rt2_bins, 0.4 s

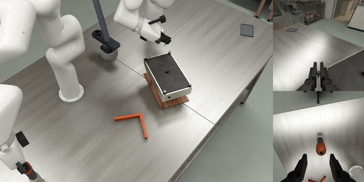R 339 -718 246, 1 0 -100, -99 16 -1, 55. L 286 139 188, 68 53 -50, 61 -79 0, 8. Camera 857 -725 1065, -41 46 -79, 75 67 0

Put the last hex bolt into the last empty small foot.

0 128 128 128 128 128 128 97 108 63 133 179 66 120 255
